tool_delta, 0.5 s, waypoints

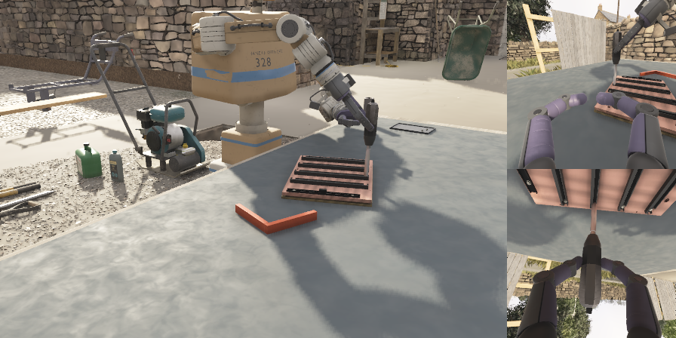R 290 272 1133, 64 75 -17, 22 3 98, 22, tips 0 -20 146, 0 19 144. L 337 328 1375, 23 0 -97, -97 0 -23, 12, tips 0 15 130, 0 -14 130. Base. Camera 1196, 0 33 95, 100 0 0

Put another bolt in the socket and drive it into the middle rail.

R505500504500501500485t500533482i500456472 L500500500500500500501t500500500i500500500
